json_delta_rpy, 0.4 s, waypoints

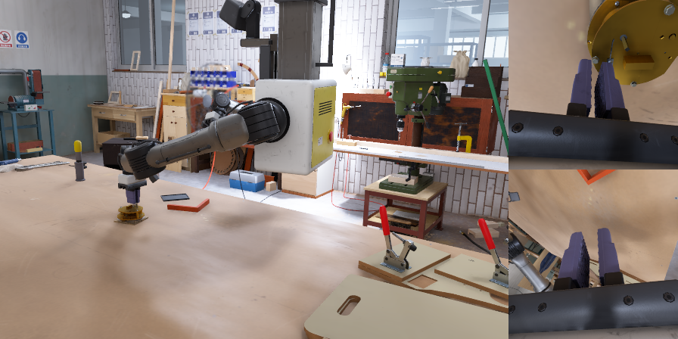R 490 -324 266, -7 60 -80, -34 -77 -54, 14. L 626 54 67, 0 0 -100, 16 99 0, 9. Base. Camera -440 1363 557, 39 -90 -22, -92 -40 1

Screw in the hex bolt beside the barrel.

{"right": {"position": {"x": -0.4, "y": -0.7, "z": -0.2}, "rotation": {"roll": -0.3, "pitch": -0.1, "yaw": 0.1}}, "left": {"position": {"x": 0.2, "y": 4.5, "z": -2.0}, "rotation": {"roll": 0.0, "pitch": -0.1, "yaw": 15.0}, "grip": 0.10}, "base": {"forward": 0.0, "left": 0.1, "turn_left": 0.0}}
